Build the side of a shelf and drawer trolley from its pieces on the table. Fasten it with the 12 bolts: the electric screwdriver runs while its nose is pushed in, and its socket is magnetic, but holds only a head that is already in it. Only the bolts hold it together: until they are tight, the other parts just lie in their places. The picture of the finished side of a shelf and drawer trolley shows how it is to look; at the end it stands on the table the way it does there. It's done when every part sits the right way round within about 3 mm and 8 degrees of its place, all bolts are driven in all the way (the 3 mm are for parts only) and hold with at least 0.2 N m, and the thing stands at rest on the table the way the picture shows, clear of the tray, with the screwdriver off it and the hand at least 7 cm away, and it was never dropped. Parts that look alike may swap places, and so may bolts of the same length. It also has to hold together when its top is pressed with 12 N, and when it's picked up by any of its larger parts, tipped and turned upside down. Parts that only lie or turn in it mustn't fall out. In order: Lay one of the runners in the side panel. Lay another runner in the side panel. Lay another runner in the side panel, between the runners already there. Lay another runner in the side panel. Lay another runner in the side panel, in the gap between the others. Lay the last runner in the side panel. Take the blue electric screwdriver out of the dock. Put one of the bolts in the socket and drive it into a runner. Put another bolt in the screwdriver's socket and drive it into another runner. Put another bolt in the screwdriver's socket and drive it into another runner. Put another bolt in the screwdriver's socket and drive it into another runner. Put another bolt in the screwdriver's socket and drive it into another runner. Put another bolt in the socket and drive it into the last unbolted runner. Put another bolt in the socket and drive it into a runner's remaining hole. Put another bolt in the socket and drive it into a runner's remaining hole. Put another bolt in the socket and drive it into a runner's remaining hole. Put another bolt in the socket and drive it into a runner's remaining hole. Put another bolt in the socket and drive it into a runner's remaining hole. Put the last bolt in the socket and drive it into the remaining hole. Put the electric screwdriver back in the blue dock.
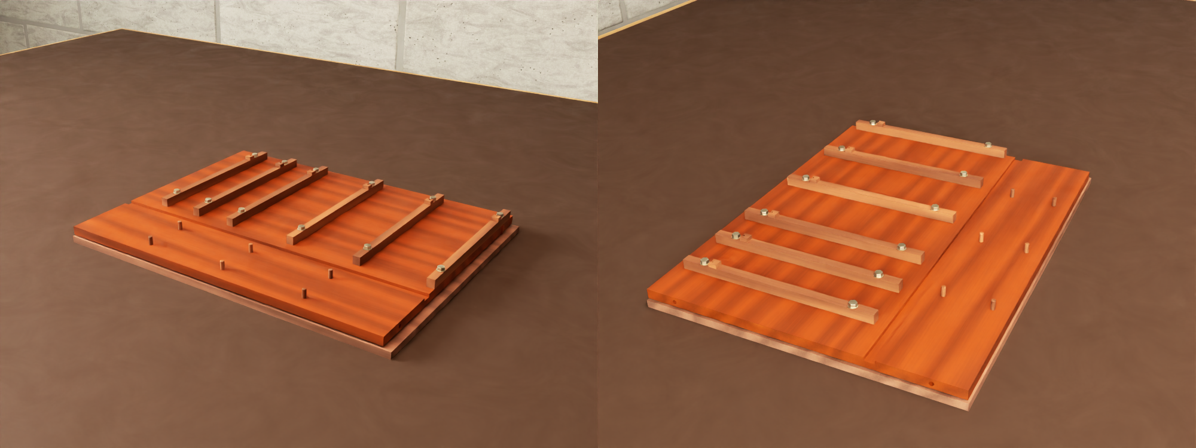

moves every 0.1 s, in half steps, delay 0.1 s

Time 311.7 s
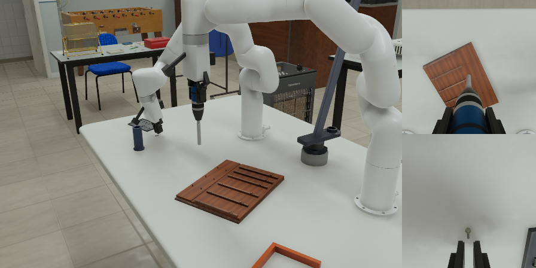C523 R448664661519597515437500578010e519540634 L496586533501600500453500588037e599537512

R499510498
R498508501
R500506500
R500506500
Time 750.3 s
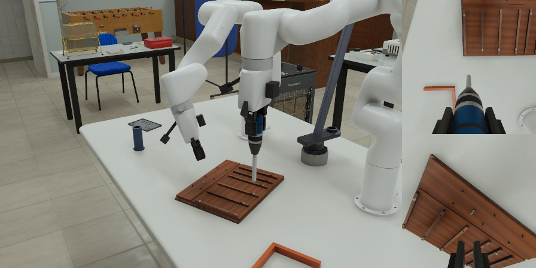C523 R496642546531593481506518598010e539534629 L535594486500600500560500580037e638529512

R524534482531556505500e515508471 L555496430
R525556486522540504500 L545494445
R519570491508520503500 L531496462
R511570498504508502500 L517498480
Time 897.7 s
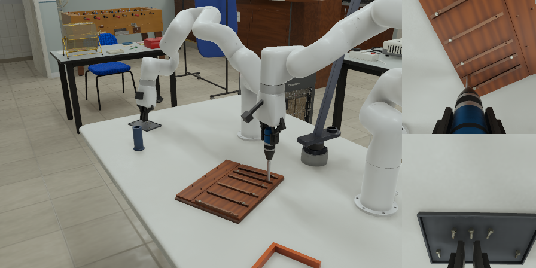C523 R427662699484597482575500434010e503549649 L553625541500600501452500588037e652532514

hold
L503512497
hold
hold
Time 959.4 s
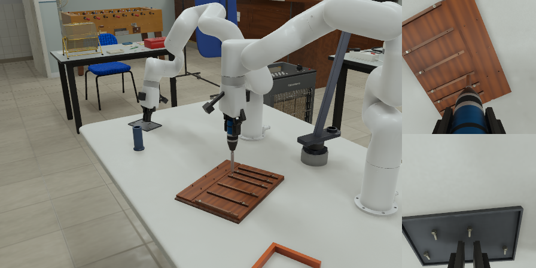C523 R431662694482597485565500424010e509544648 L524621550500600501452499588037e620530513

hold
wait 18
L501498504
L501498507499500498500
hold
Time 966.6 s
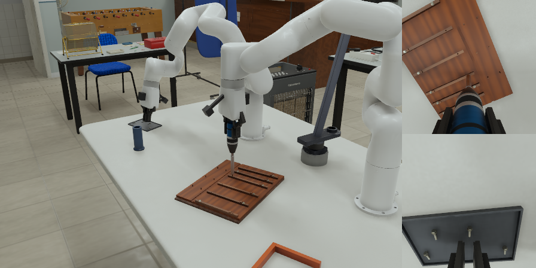C523 R431662694482597485565500424010e509544648 L524623551500600501452499588037e619530513

hold
L500502500
hold
L500504500
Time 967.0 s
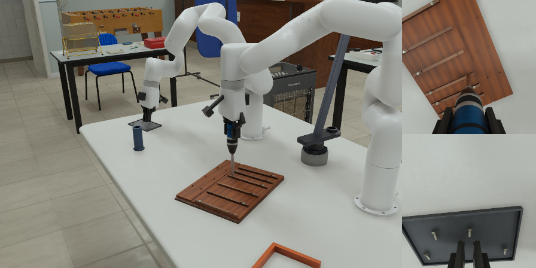C523 R431662694482597485565500424010e509544648 L523624551500600501452499588037e619530513

L500498500
hold
hold
hold
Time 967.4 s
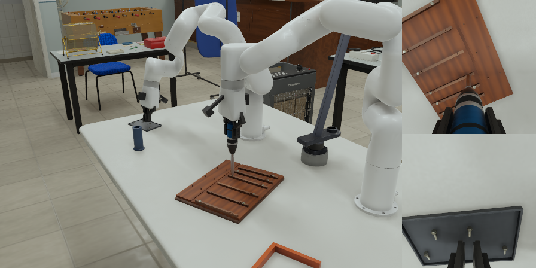C523 R431662694482597485565500424010e509544648 L524624551500600501452499588037e619530513

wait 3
L502500499
L502502499
L504504499
L504506499
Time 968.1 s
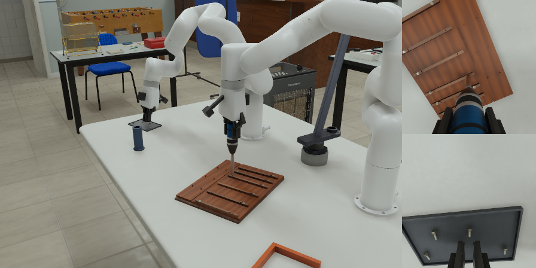C523 R431662694482597485565500424010e509544648 L524624551500600501453499588037e619530513

L504508499
L504510499
L504512499
L506512498
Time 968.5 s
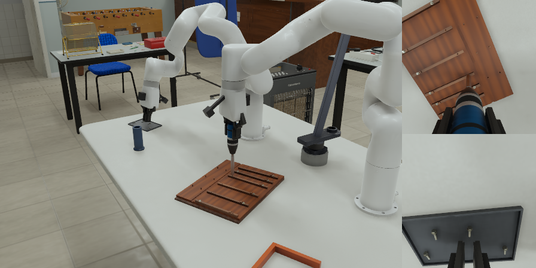C523 R431662694482597485565500424010e509544648 L524624551499600501452499588037e619530513

L504512499
hold
hold
hold
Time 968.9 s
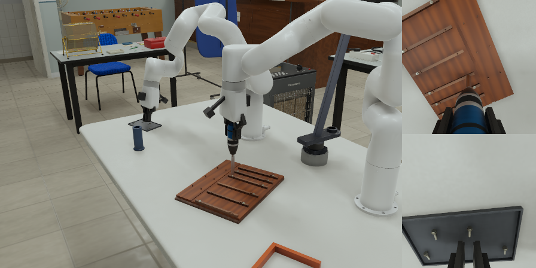C523 R431662694482597485565500424010e509544648 L524624551499600501452499588037e619530513

hold
L504510499
hold
hold
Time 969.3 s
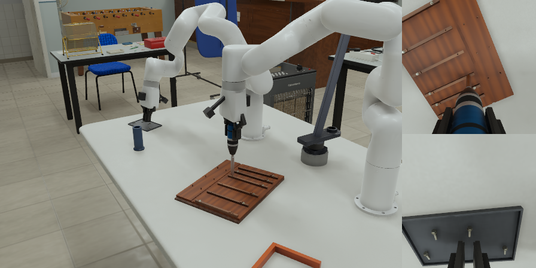C523 R431662694482597485565500424010e509544648 L524625551499600501452499588037e619530513

L504510499
hold
hold
hold
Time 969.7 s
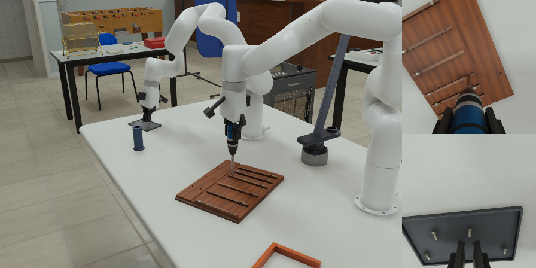C523 R431662694482597485565500424010e509544648 L524625551499600501452499588037e619530513

hold
hold
hold
hold
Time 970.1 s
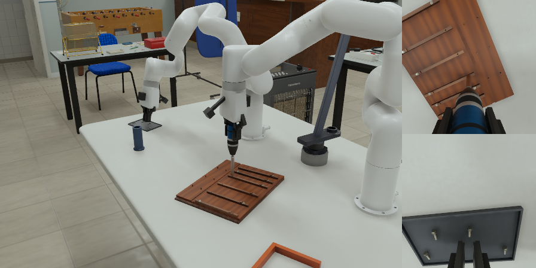C523 R431662694482597485565500424010e509544648 L524625551499600501452499588037e620530513

hold
L504510499
L504512499
hold
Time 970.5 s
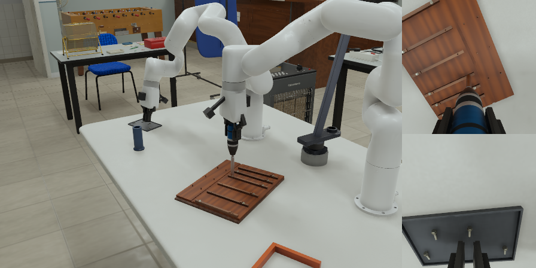C523 R431662694482597485565500424010e509544648 L524625551499600501452499588037e619530513

L504512499
hold
hold
hold
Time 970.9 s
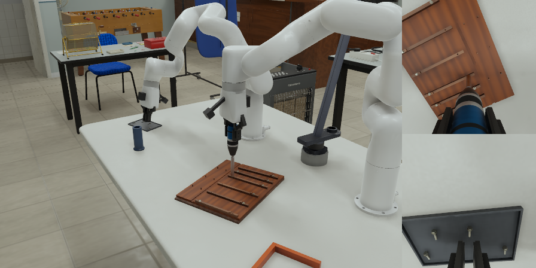C523 R431662694482597485565500424010e509544648 L524625551499600501452499588037e619530513

L504512499
hold
hold
L504512499
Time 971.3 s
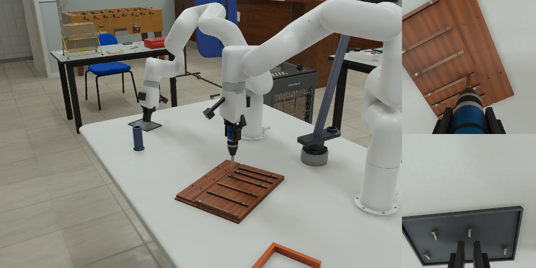C523 R431662694482597485565500424010e509544648 L524625551499600501452499588037e619530513

hold
L504512499
L504512499
L504512499
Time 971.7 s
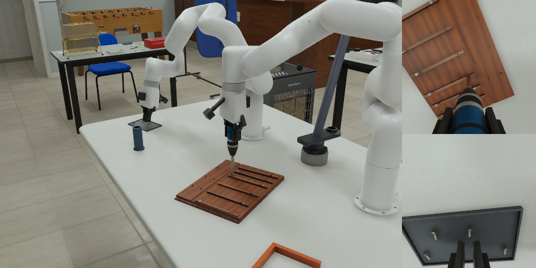C523 R431662694482597485565500424010e509544648 L524626551499600501452499588037e619530513

L504512499
hold
L504514499
L504512499
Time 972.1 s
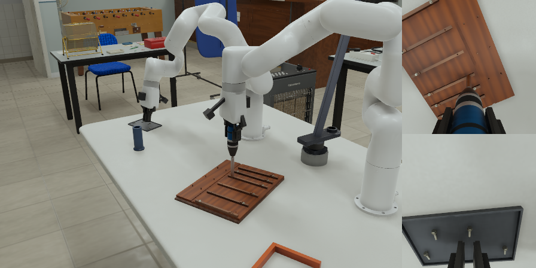C523 R431662694482597485565500424010e509544648 L524626551499600501452499588037e619530513

hold
hold
L504512499
hold
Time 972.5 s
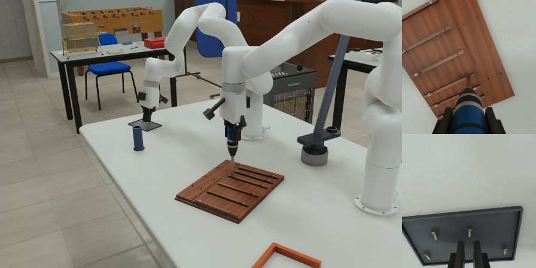C523 R431662694482597485565500424010e509544648 L524626551499600501452499588037e619530513

hold
hold
hold
hold
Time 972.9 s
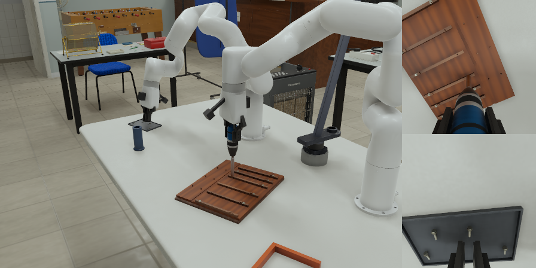C523 R431662694482597485565500424010e509544648 L524626551499600501452499588037e619530513

hold
hold
hold
hold
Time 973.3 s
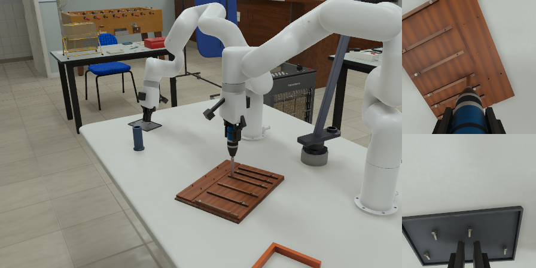C523 R431662694482597485565500424010e509544648 L524626551499600501452499588037e619530513

L504512499
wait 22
R500504500
R503508500498502501500
R503510500
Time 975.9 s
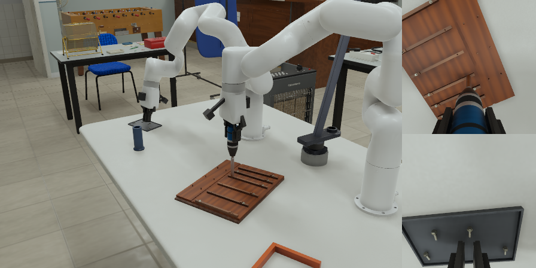C523 R431662694481597485565500424010e508544648 L524626551499600501452499588037e619530513

R501510502
R500510500
R500508500
R500506500
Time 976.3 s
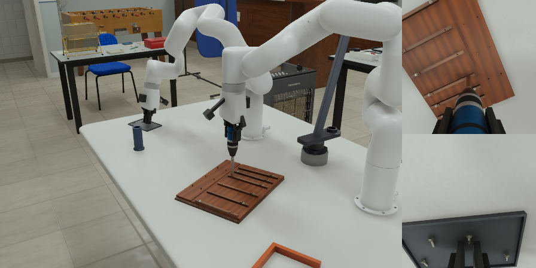C523 R431664695481597484565500424010e508545649 L524626551499600501452499588037e619530513

R500506497
R500506500
R500504500
R500504500
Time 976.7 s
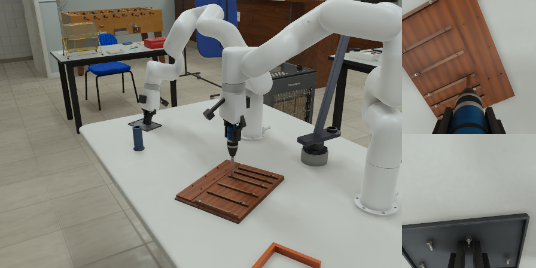C523 R431666695481597484565500424010e507545649 L524626551499600501452499588037e619530513

hold
R500504500
R500500500 L500498500500500500500
hold
hold
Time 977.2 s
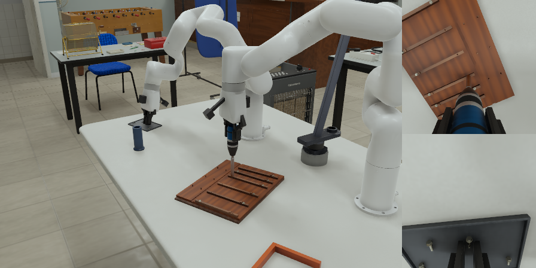C523 R431666694481597484565500424010e507546649 L524625551499600501452499588037e619530513

hold
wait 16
R500500500500500500490
hold
hold
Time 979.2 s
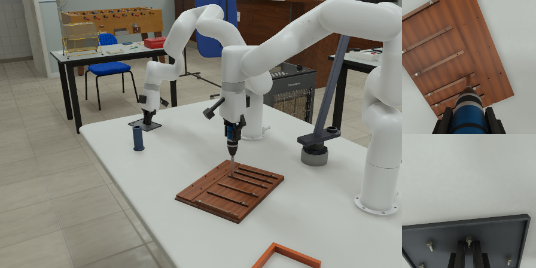C523 R431666695481597484565500424010e507546649 L524625551499600501452499588037e619530513

hold
hold
hold
hold
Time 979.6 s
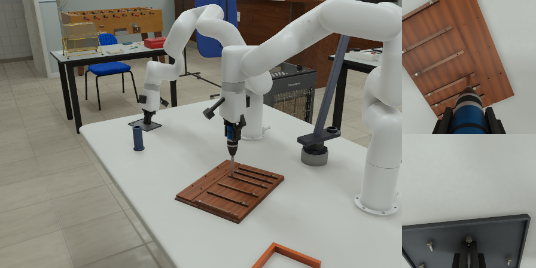C523 R431666695481597484565500424002e507546649 L524625551499600501452499588037e619530513

hold
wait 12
R499484498
R500466497500498500500
R502450490501484502500
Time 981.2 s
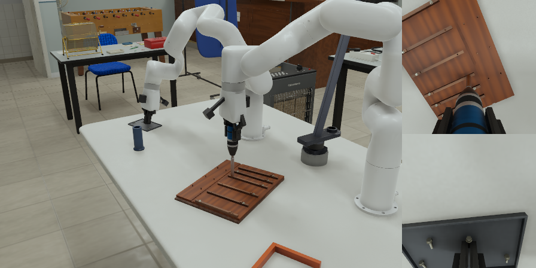C523 R431664694481597484565500424002e507545649 L524625551499600501452499588037e619530513

R510450478504466499500
R509448468504452499500
R512448460503444500500
R515450457503440500500
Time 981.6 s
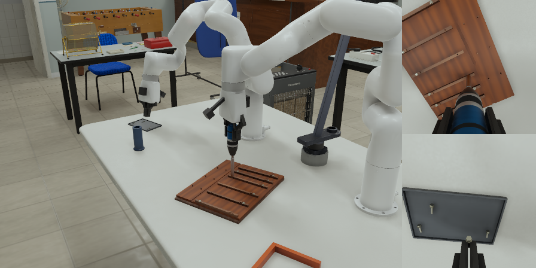C523 R433651688486597482586503448002e517538649 L524625551499600501452499588037e619530513

R514450453501438502500
R517456447500436500500
R520460447498438501500
R520462445497438503500
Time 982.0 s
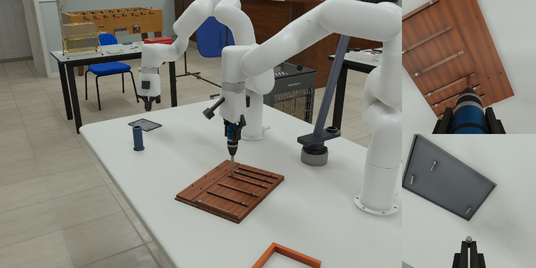C523 R436643679493597478599504486002e524535651 L524625551499600501452499588037e619530513

R520464447497438503500
R520462445495438504500
R522462446494440505500
R523464445492440507500
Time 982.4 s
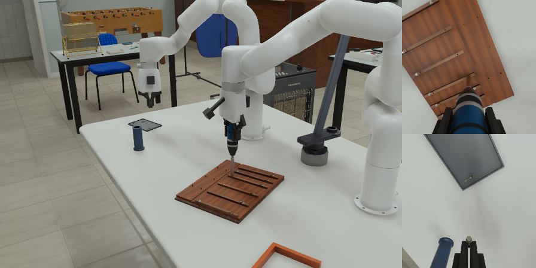C523 R441634666501596474593509536002e534532653 L524625551499600501452499588037e619530513

R522470440491438505500
R522474443491438505500
R522476443490440506500
R524484439488440508500
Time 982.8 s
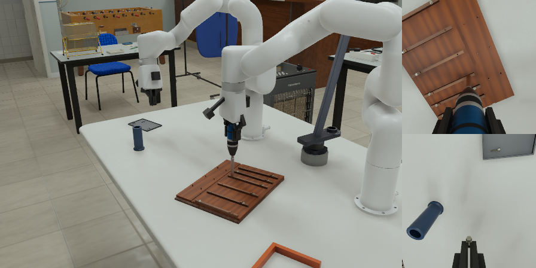C523 R445628655508595470571515569002e537531654 L524625551499600501452499588037e619530513

R524492436488440508500
R523496435485440508500
R523498435484442509500
R525500435482442510500
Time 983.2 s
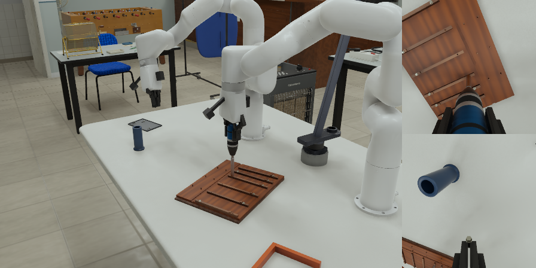C523 R450626642516593467533527591002e540530654 L524625551499600501452499588037e619530513

R527500434482442510500
R528498435481442512500
R528500435481444512500
R525502435479444513500
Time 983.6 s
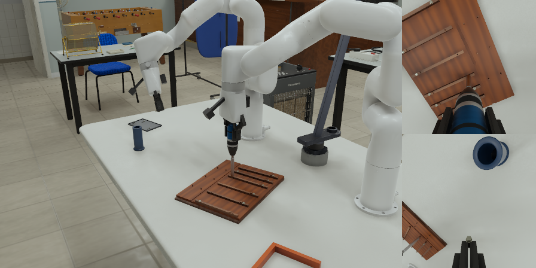C523 R456626626525590463485541590002e540530652 L524625551499600501452499588037e619530513

R525502435478444511500
R525506438477444513500
R522508438475446514500
R524516436475446514500
